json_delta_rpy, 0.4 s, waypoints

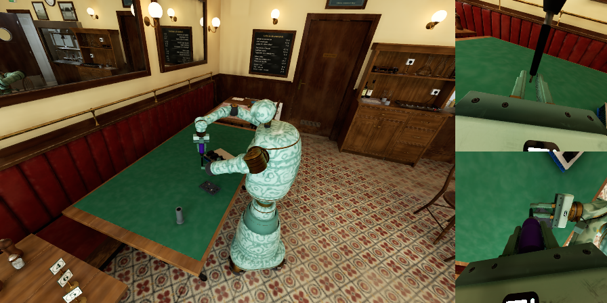R 512 0 277, 0 0 -100, -87 -50 0, 37. L 504 -1 126, 96 26 -10, 26 -97 0, 20. Base. Camera -81 1052 996, 30 -80 -52, -93 -37 4

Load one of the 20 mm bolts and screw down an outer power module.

{"right": {"position": {"x": -0.5, "y": 0.3, "z": -1.2}, "rotation": {"roll": 0.1, "pitch": 0.0, "yaw": 0.0}, "grip": 0.25}, "left": {"position": {"x": -2.1, "y": -1.0, "z": 0.0}}, "base": {"forward": 0.0, "left": -0.2, "turn_left": 0.0}}
